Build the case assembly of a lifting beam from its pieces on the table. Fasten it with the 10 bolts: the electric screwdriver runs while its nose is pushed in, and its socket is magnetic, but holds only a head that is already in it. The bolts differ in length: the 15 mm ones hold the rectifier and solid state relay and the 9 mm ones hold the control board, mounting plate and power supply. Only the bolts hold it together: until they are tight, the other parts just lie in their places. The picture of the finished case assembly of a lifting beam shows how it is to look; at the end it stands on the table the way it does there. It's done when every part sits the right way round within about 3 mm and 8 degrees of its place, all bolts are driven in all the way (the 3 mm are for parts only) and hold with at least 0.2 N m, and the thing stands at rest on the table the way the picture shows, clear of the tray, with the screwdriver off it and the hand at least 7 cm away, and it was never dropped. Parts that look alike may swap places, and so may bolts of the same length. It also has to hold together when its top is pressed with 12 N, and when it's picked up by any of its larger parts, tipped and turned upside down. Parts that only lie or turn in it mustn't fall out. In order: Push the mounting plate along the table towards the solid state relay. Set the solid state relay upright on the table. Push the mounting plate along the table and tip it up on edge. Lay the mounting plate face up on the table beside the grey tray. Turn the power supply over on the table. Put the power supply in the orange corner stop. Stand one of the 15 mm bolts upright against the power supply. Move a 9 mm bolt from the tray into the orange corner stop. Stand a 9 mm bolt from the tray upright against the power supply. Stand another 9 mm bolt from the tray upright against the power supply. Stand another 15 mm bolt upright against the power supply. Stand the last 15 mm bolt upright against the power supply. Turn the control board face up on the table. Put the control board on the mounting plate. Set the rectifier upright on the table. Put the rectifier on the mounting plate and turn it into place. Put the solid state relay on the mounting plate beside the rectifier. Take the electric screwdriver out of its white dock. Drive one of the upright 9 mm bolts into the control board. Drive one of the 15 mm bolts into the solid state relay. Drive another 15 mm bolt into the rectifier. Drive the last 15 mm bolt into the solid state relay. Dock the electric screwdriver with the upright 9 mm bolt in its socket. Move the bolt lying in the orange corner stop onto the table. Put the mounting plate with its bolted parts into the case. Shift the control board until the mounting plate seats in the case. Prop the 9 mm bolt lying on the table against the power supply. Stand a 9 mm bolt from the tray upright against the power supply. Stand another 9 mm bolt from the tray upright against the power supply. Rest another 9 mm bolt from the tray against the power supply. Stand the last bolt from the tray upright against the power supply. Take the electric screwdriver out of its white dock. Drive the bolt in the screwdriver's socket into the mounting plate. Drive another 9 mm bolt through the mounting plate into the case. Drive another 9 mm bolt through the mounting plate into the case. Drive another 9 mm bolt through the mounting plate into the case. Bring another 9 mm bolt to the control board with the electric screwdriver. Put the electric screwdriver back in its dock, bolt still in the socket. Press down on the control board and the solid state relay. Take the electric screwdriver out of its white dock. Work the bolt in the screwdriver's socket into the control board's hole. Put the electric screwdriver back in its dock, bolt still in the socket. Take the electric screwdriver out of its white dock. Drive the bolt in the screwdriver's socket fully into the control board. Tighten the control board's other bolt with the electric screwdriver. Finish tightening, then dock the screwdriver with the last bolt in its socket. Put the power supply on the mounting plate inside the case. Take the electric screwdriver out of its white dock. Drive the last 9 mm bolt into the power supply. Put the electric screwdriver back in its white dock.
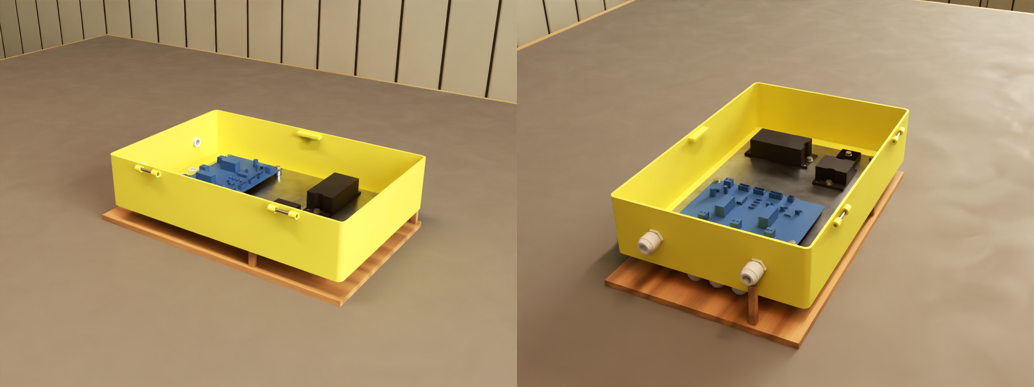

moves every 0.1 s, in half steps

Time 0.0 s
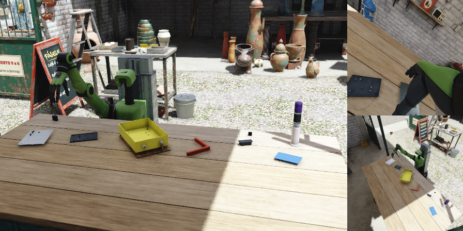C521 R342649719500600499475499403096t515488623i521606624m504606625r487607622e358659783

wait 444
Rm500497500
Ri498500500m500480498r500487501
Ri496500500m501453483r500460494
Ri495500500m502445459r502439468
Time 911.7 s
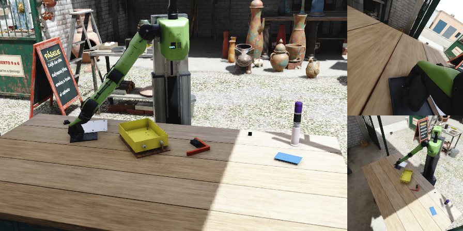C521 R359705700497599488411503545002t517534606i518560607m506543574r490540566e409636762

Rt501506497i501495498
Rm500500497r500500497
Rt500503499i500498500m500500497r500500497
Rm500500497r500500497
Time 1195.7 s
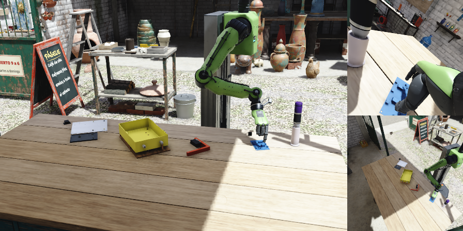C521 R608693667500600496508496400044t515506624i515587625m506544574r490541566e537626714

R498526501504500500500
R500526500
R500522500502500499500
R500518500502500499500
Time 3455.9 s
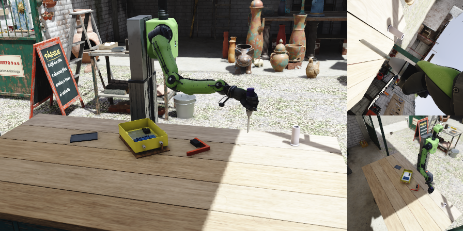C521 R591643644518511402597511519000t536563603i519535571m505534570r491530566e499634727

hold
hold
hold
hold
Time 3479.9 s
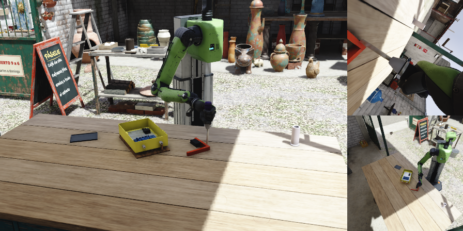C521 R536661649485511402599511487000t536563603i520535571m505534570r491530566e476653757

hold
R497500504m500509488r500511487
hold
hold
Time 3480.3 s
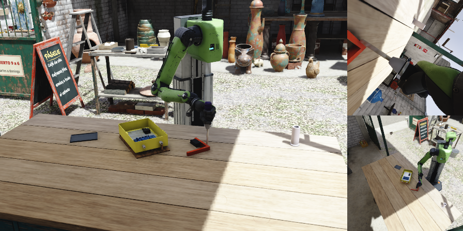C521 R536661648485511402599511487000t536563603i519535571m505534570r491530566e476653757

hold
Rm501509488
hold
Ri502511485
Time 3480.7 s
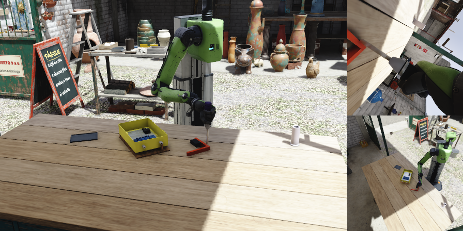C521 R536661648485511402599511487000t536563603i519535571m506534570r491530566e476653757

hold
hold
hold
hold
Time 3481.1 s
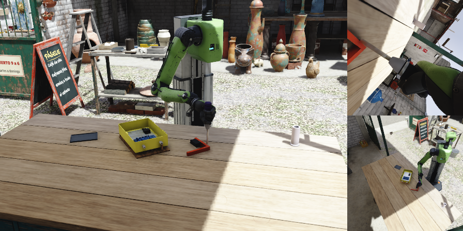C521 R536661648485511402599511487000t536563603i519535571m506534570r491530566e476653757

hold
hold
Rm500509488
Rr499510486
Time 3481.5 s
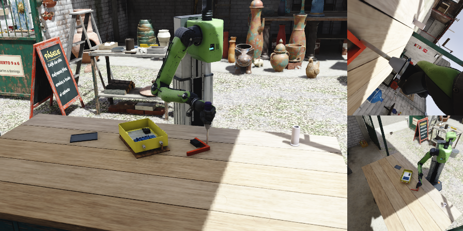C521 R536661648485511402599511487000t536563603i519535571m506534570r491530566e476653757

hold
hold
hold
Ri502511485
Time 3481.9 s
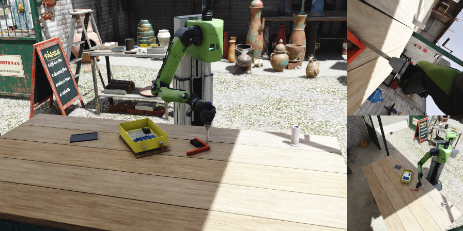C521 R536661648485511402599511487000t536563603i519535571m506534570r491530566e476653757

hold
Rr499511487
hold
hold
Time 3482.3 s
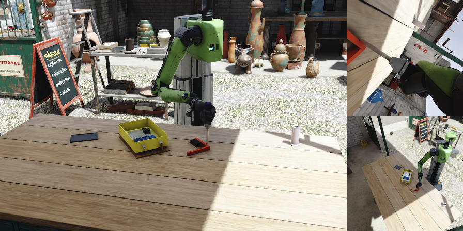C521 R536661648485511402599511487000t536563603i520535571m506534570r491530566e476653757

hold
hold
Rm499509489
hold
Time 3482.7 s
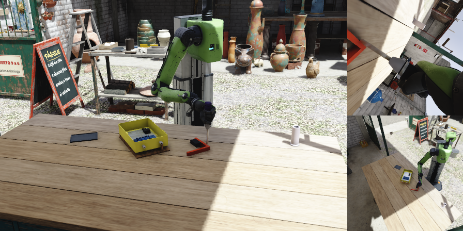C521 R536661648485511402599511487000t536563603i520535571m505534570r491530566e476653757

hold
hold
hold
hold
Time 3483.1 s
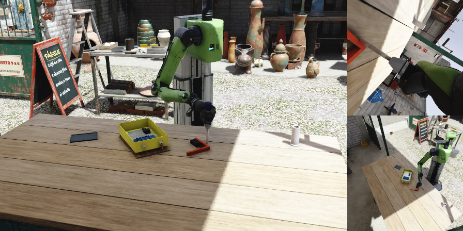C521 R536661648485511402599511487000t536563603i520535571m505534570r491530566e476653757

Rm500509488
hold
hold
R499498503501498502500
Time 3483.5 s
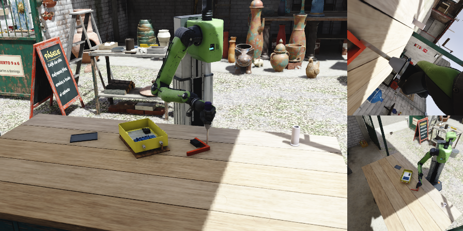C521 R536661648485511402599511487000t536563603i520535571m505534570r491530566e476653757

Rm501509489
hold
R497498504
hold
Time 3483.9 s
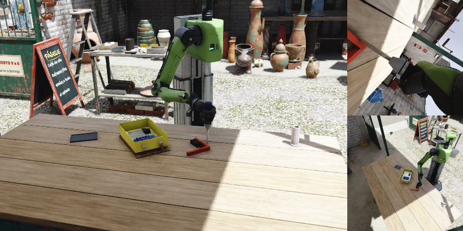C521 R536661648486511402599511487000t536563603i520535571m506534570r491530566e476653757

hold
hold
hold
hold
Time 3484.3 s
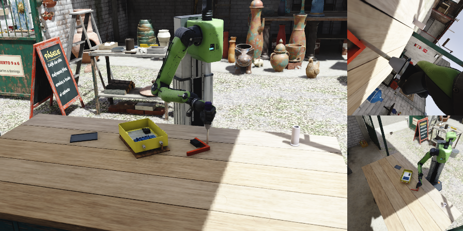C521 R536661648486511402599511487000t536563603i520535571m506534570r491530566e476653757

Rm500509488r499511488
R495498503
hold
R495498503
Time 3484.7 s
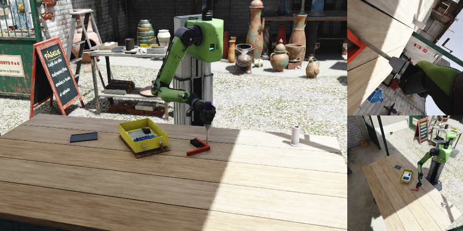C521 R536661648486511402599511487000t536563603i520535571m506534570r491530566e476653757

hold
Rm499509488
hold
hold
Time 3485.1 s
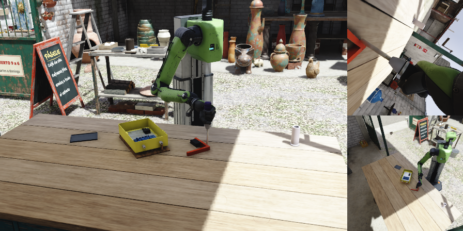C521 R536661648485511402599510487000t536563603i520535571m505534570r491530566e476653757

Rr499511487
Ri503511485
hold
hold
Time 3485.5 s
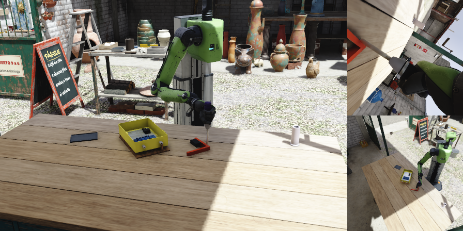C521 R536661648485511402599510487000t536563603i520535571m505534570r491530566e476653757

hold
Ri502511485m500509488
hold
hold
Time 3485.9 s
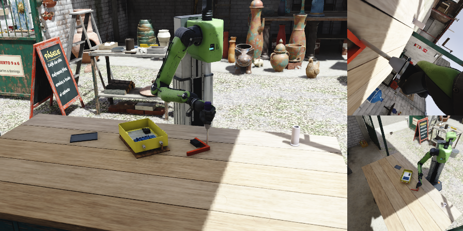C521 R536661648485511402599510487000t536563603i520535571m505534570r491530566e476653757

hold
hold
hold
hold
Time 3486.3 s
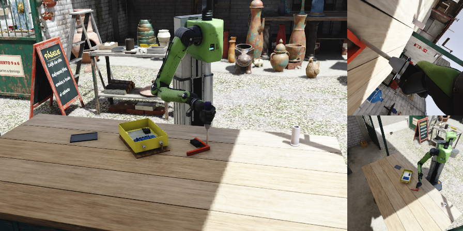C521 R536661648485511402599510487000t536563603i520535571m505534570r491530566e476653757

hold
hold
Ri501511485
hold
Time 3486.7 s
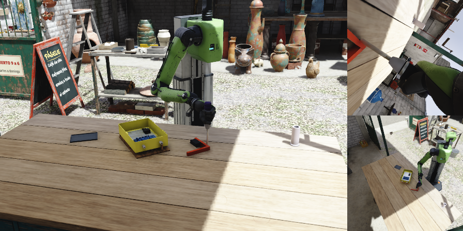C521 R536661648485511402599510487000t536563603i520535571m505534570r491530566e476653757

Rm501509488r499510486
hold
hold
hold
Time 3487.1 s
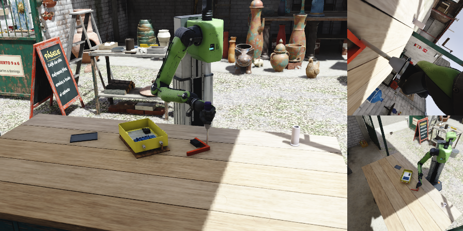C521 R536661648485511402599510487000t536563603i519535571m506534570r491530566e476653757

hold
hold
Rm500509489
hold
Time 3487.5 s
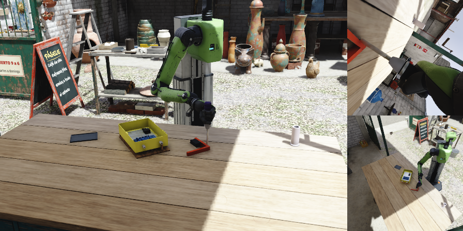C521 R536661648485511402599510487000t536563603i519535571m506534570r491530566e476653757

hold
hold
hold
Rm499509488
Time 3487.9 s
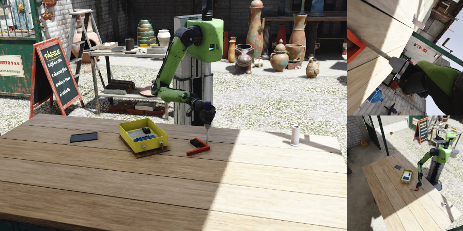C521 R536661648485511402599510487000t536563603i519535571m506534570r491530566e476653757

Ri502511485
hold
Rr499511487
hold
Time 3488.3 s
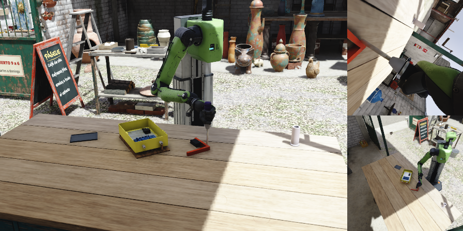C521 R536661648485511402599510487000t536563603i520535571m505534570r491530566e476653757

hold
hold
Rm500509488
hold
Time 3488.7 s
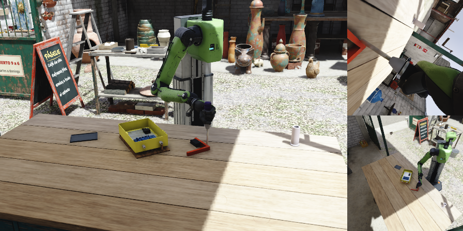C521 R536661648485511402599510487000t536563603i520535571m505534570r491530566e476653757

hold
hold
hold
hold
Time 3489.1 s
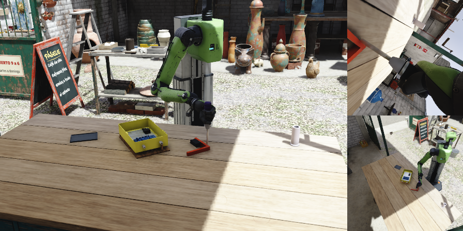C521 R536661648485511402599510487000t536563603i520535571m505534570r491530566e476653757

hold
hold
hold
Rm501509488
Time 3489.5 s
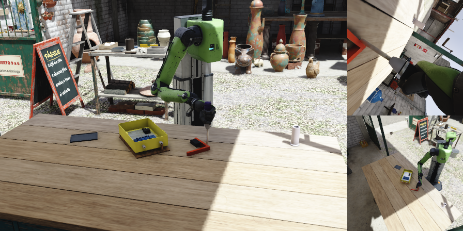C521 R536661648485511402599510487000t536563603i520535571m505534570r491530566e476653757

hold
hold
hold
hold
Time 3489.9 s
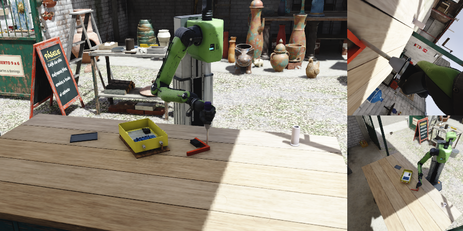C521 R536661648485511402599510487000t536563603i520535571m506534570r491530566e476653757

hold
Rm500509488
hold
hold
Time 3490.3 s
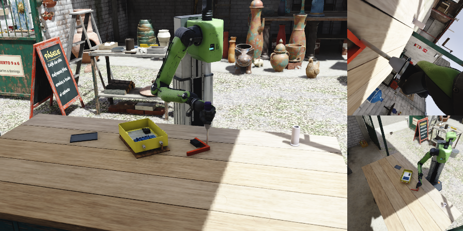C521 R536661648485511402599510487000t536563603i520535571m506534570r491530566e476653757

hold
hold
Rm499509488
Ri502511486
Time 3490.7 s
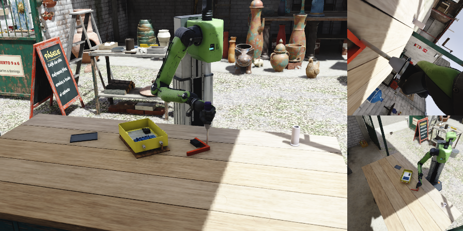C521 R536661648485511402599510487000t536563603i520535571m506534570r491530566e476653757

hold
hold
hold
hold
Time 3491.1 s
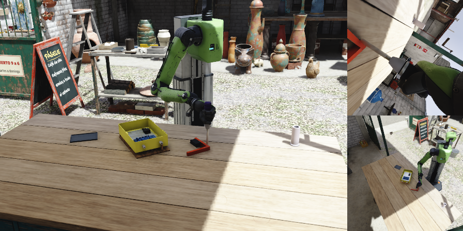C521 R536661648485511402599510487000t536563603i520535571m505534570r491530566e476653757

hold
hold
Rm500509488
hold
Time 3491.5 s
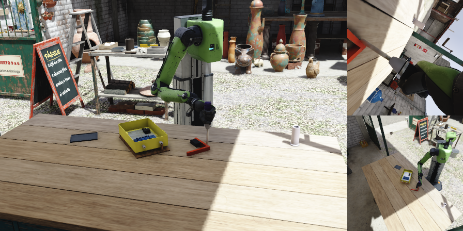C521 R536661648485511402599510487000t536563603i520535571m505534570r491530566e476653757

hold
Ri502511485
hold
hold
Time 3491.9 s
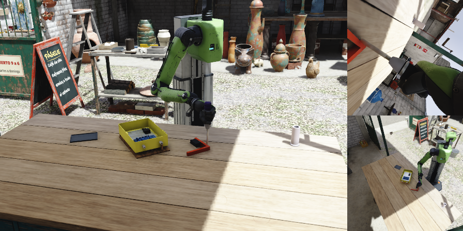C521 R536661648485511402599510487000t536563603i520535571m505534570r491530566e476653757

hold
hold
hold
hold
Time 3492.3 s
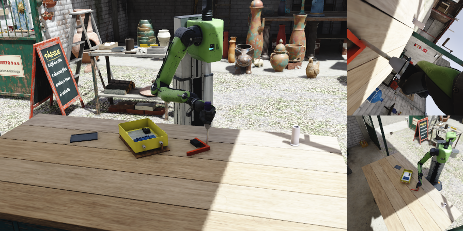C521 R536661648485511402599510487000t536563603i520535571m505534570r491530566e476653757

hold
Rm501509488
hold
R495500503
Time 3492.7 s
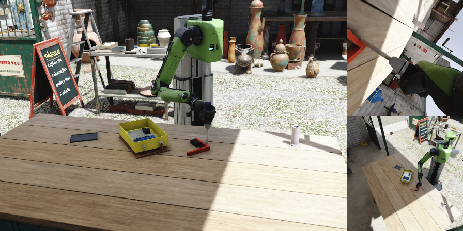C521 R535661648485511402599510487000t536563603i520535571m506534570r491530566e476653757

hold
R494498501m500509488
R492498502500498504500
Ri502510485r499511487
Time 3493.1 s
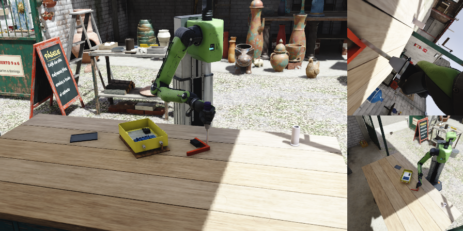C521 R535661648485511402599510487000t536563603i520535571m506534570r491530566e475653757

hold
R495500503
Rm499509488
hold
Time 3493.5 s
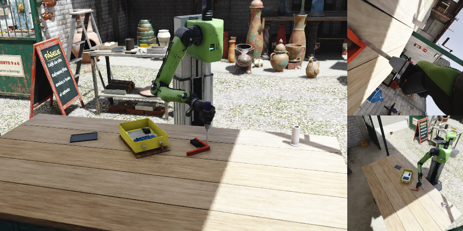C521 R535661648485511402599510487000t536563603i520535571m506534570r491530566e475653757

hold
hold
hold
hold
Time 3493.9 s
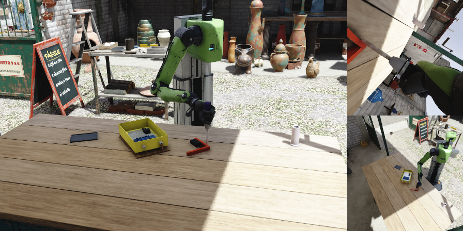C521 R535661648485511402599510487000t536563603i520535571m505534570r491530566e475653757

hold
Ri501510485
hold
hold
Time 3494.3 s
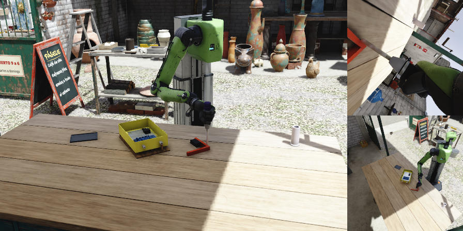C521 R535661648485511402599510486000t536563603i520535571m505534570r491530566e475653757

hold
Rr498511487
hold
Rm500509488
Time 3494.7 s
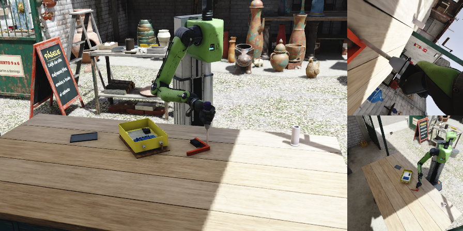C521 R535661648485511402599510486000t536563603i519535571m505534570r491530566e475653757

hold
Rr499511487
hold
Ri502510484
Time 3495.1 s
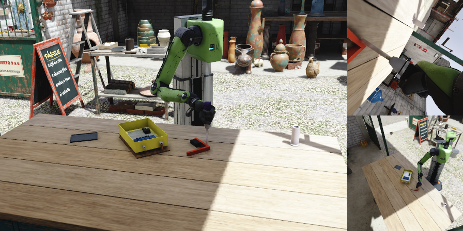C521 R535661648485511402599510486000t536563603i519535571m505534570r491530566e475653757

hold
R495500503500498504500
hold
hold
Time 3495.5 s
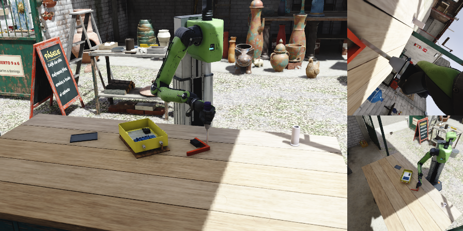C521 R535661648485511402599510486000t536563603i520535571m505534570r491530566e476653757

hold
Rr499511487
hold
hold
